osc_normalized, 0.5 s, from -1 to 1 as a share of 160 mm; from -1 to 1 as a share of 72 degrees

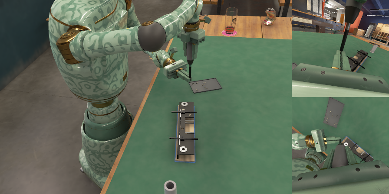R 470 7 254, 0 0 -100, 86 -50 0, 33. L 463 13 124, 76 -65 -6, -65 -76 0, 4. Base. Camera 616 -1026 856, -26 74 -62, 96 27 -9

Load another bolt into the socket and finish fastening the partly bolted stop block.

[0.001, -0.005, 0.029, 0.000, 0.000, 0.000, 0.98, -0.004, 0.004, -0.003, 0.000, 0.000, 0.000, 0.79, 0.000, 0.000, 0.000]
